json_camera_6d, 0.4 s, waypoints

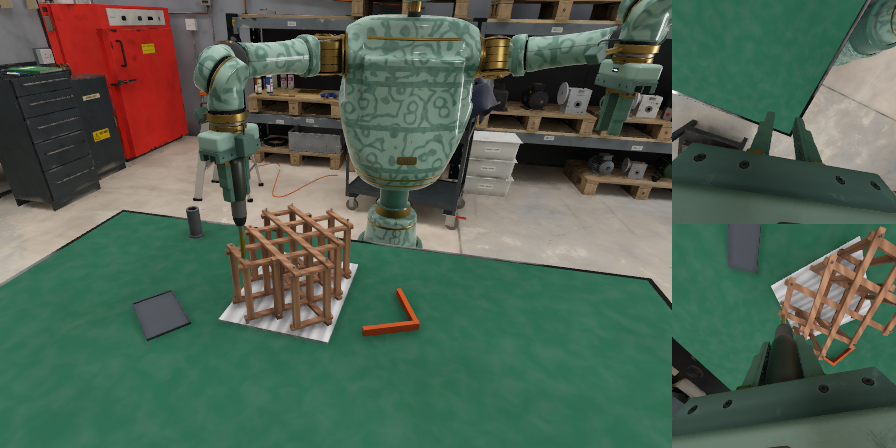R -191 -63 745, 0 89 46, 48 -40 78, 34. L 552 -197 783, -1 88 47, 3 -46 88, 26. Base. Camera 628, 2 -88 -47
{"right": {"position": [-0.191, -0.063, 0.745], "rotation": [-0.879, -0.215, 0.426, 0.477, -0.401, 0.782], "gripper": 0.034}, "left": {"position": [0.552, -0.197, 0.783], "rotation": [-0.999, -0.027, 0.020, 0.031, -0.465, 0.885], "gripper": 0.026}, "base": [0.000, 0.000, 0.000]}

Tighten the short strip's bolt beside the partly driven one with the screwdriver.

{"right": {"position": [-0.190, -0.068, 0.743], "rotation": [-0.914, -0.183, 0.363, 0.406, -0.419, 0.812], "gripper": 0.024}, "left": {"position": [0.552, -0.197, 0.783], "rotation": [-0.999, -0.028, 0.020, 0.031, -0.464, 0.885], "gripper": 0.026}, "base": [0.000, 0.000, 0.000]}
